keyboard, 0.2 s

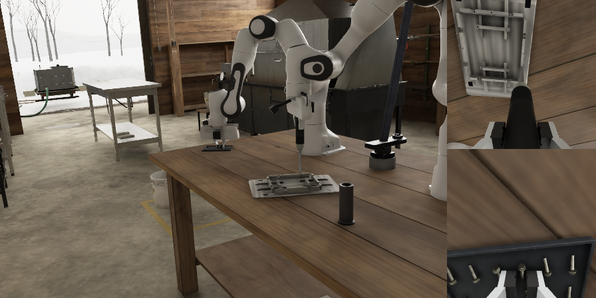R -49 508 2126, 0 100 0, 95 0 -32, 10. L 259 310 1548, 0 100 0, -11 0 99, 32. Camera 523, -2 24 97, 100 6 0

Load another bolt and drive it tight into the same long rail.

L> d1 r2 x31
